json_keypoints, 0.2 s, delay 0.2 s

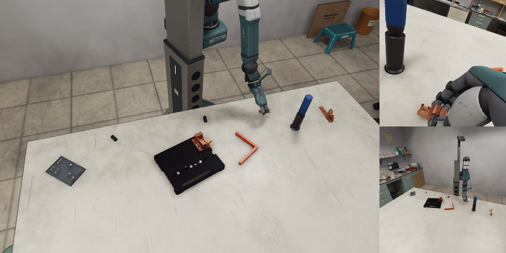R 43 -552 45, 34 -20 -92, -55 -84 -2, 10, tips 15 33 124, 24 58 126, 6 59 125. Base. Camera -807 -1145 1047, 36 54 -76, 84 -55 0
{"arm": {"points": [2.1, -528.6, 155.3, 50.7, -539.7, 45.1, 34.5, -564.6, 44.5], "thumb": [15.4, 33.5, 124.5], "index": [23.6, 57.8, 125.6], "middle": [6.2, 58.7, 125.5]}, "base": [0.0, 0.0, 0.000]}

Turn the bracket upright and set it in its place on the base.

{"arm": {"points": [1.5, -528.1, 133.5, 48.1, -544.2, 23.7, 37.1, -560.8, 23.2], "thumb": [16.4, 46.8, 120.6], "index": [22.2, 50.0, 122.8], "middle": [6.3, 52.3, 122.5]}, "base": [0.1, 0.0, 0.000]}
